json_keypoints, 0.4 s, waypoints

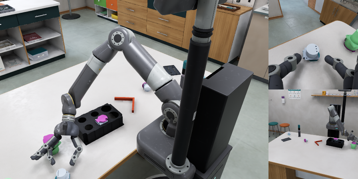R 363 416 68, -55 60 -58, 67 73 12, 61, tips 0 -43 176, 30 119 162, 0 41 178, -30 121 160. Base. Camera -322 659 915, 58 -59 -57, -71 -71 1
{"arm": {"points": [429.3, 343.6, 137.1, 335.9, 385.8, 62.7, 390.1, 445.3, 72.7], "thumb": [0.0, -43.5, 175.8], "index": [30.3, 118.9, 162.0], "middle": [0.0, 40.9, 178.0], "ring": [-30.3, 120.7, 160.5]}, "base": [0.0, 0.0, 0.000]}

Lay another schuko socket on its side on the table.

{"arm": {"points": [417.8, 355.1, 117.9, 322.0, 398.8, 47.6, 377.0, 457.4, 55.6], "thumb": [0.0, -43.7, 175.8], "index": [30.3, 124.3, 156.5], "middle": [0.0, 41.3, 178.0], "ring": [-30.3, 129.4, 150.0]}}
